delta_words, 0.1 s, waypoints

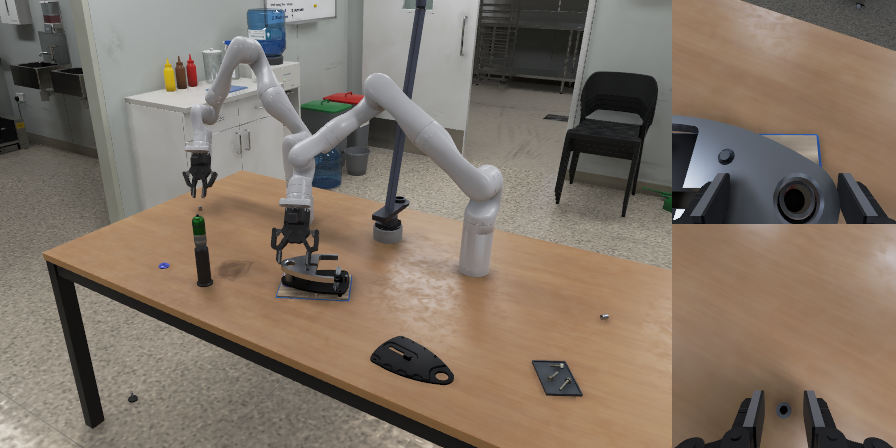R -520 769 1981, -2 82 -57, -100 0 4, 28. L -121 757 1418, -6 75 -66, -100 -1 9, 72. Camera 844, 0 42 91, 100 0 0

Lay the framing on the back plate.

R up 1 L left 1 down 3 tipnear 3 close 6
